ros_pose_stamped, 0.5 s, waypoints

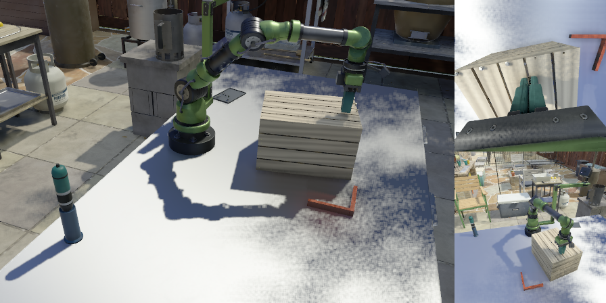R 510 64 212, 0 0 -100, 19 -98 0, 6. Camera 542 -1176 745, -28 81 -51, 94 34 3
pose: {position: {x: 0.5105, y: 0.0636, z: 0.2124}, orientation: {x: -0.995, y: -0.096, z: 0.002, w: 0.000}}
gripper: {position: 0.0061}

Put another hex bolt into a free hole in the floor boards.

pose: {position: {x: 0.5105, y: 0.0674, z: 0.2028}, orientation: {x: -0.995, y: -0.098, z: 0.001, w: -0.002}}
gripper: {position: 0.0000}
